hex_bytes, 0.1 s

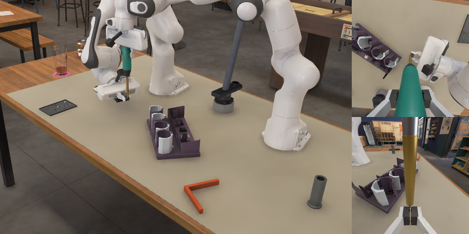R -188 770 1645, 57 22 -79, -81 -1 -59, 2. L -181 563 1636, 0 100 0, -79 0 61, 36. Camera 888, 2 46 89, 100 -4 0

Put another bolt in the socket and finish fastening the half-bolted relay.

800800802800800800FF08077FA8008017F4940ABF
